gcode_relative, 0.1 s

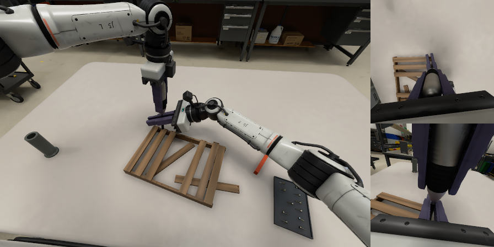R 538 190 70, 4 92 -38, 100 -5 -1, 10. L 537 136 162, -1 7 -100, 99 -13 -2, 36. Base. Head 6 48. Camera 149 9 508, 66 7 -74, 11 -99 0

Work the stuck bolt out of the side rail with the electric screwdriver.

T1 G91 G1 X0.0 Y0.0 Z0.0 A0.0 B0.0 C0.0 S1.4
T2 G91 G1 X0.0 Y0.0 Z0.0 A0.0 B0.0 C0.0 S26.0
